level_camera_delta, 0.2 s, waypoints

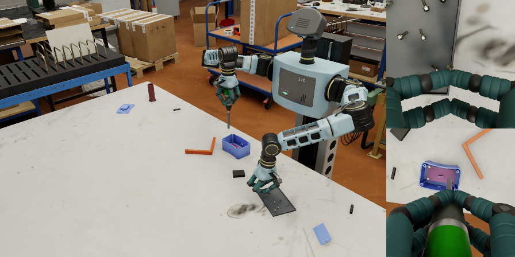R 117 667 1346, 0 100 0, -74 0 68, 0, tips 21 -3 125, 19 8 128, -19 9 128, -19 -13 130. L 216 897 1002, -11 99 -1, -92 -10 -37, 0, tips 19 4 108, 19 -5 108, -19 -5 109, -19 5 109. Base. Camera 929, -3 51 86, 100 6 0

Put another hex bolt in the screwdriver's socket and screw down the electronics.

R500499500500500500500t497511493i500472480m500471480r500534477 L501498508495551502500t500496496i500507495m500509493r500491493 B500500500
